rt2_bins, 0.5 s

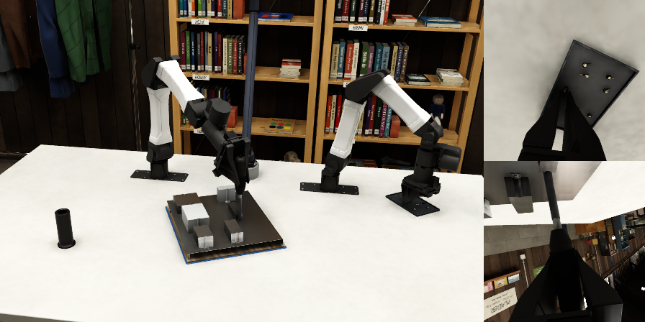R 383 38 159, 63 65 -43, -72 69 0, 33. L 142 541 20, 0 -2 -100, -71 70 -2, 10. Camera 1689 208 791, -91 -12 -40, -14 99 2

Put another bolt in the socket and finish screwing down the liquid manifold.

0 128 128 128 128 128 128 178 128 128 125 128 127 129 220
